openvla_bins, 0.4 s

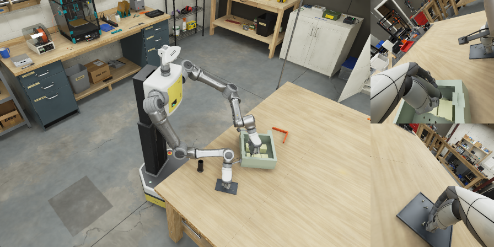R 289 430 1804, 1 74 68, -16 67 -73, 0, tips 19 44 122, 20 56 123, 7 48 69, -11 46 61. L 478 193 1872, 1 68 74, -50 -64 59, 21, tips 16 -31 133, 27 -68 134, 7 -70 134, -11 -46 61. Base. Camera 1554, -1 -74 -68

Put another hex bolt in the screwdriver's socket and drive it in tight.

129 118 118 125 126 126 0 128 128 128 128 128 127 128 128 128 128 128 128 128 128 128 128 128 128 16 129 128 128 128 128 128 128 128 128 128 128 128 128 128 128
